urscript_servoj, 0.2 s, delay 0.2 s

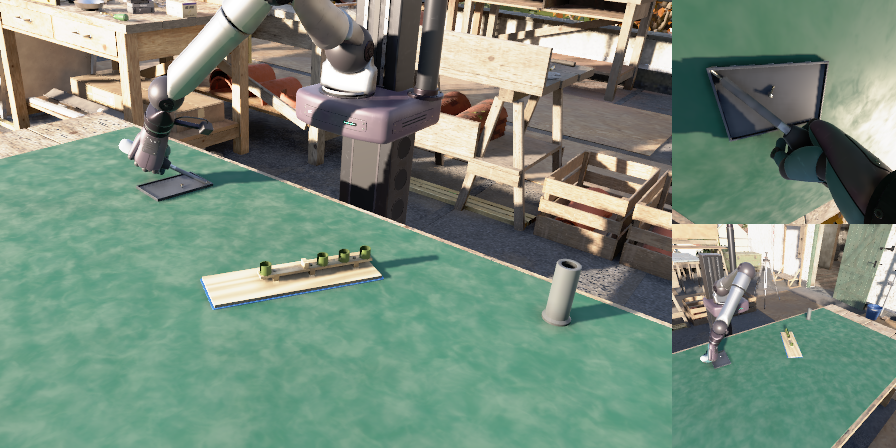R joints -8 60 -43 101 25 23 -74, 418 -295 30, -51 -69 -52, 62 13 -77, 0, tips 35 65 103, 21 39 67, 5 37 67, -9 32 63, -22 31 61. Torso joints 656. Base. Camera 1290 920 604, -71 -54 -44, -62 78 5
servoj([-0.1455, 1.0556, -0.7550, 1.7655, 0.4346, 0.3962, -1.2881])
rq_move(255)
set_thumb([0.035, 0.065, 0.103])
set_index([0.021, 0.039, 0.067])
set_middle([0.005, 0.037, 0.067])
set_ring([-0.009, 0.032, 0.063])
set_little([-0.022, 0.031, 0.061])
set_torso([0.656])
set_base([0.000, 0.000, 0.0000])

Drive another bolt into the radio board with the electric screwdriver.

servoj([-0.3393, 1.3536, -1.0035, 1.5803, 0.3653, 0.7731, -1.0126])
set_thumb([0.035, 0.066, 0.102])
set_index([0.021, 0.046, 0.057])
set_middle([0.006, 0.045, 0.057])
set_ring([-0.010, 0.043, 0.055])
set_little([-0.022, 0.040, 0.049])
set_torso([0.657])
set_base([0.000, 0.000, 0.0002])
